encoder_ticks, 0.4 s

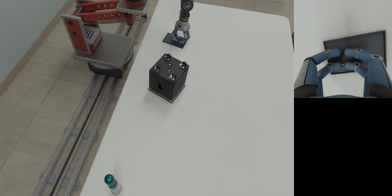R joints 29 36 124 -40 18 -151, 688 -271 6, -1 -22 -98, -94 32 -6, 7, tips 19 -12 131, 18 12 130, -18 11 131, -18 -11 130. Torso joints 355. Base. Camera 778 -1381 1001, -15 52 -84, 96 27 0
2378,2461,3463,1589,2249,330,7,19,-12,131,18,12,130,-18,11,131,-18,-11,130,355,0,0,2048

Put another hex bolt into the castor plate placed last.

2380,2462,3461,1609,2251,311,0,19,-7,131,18,7,130,-18,7,131,-18,-7,131,355,0,0,2048
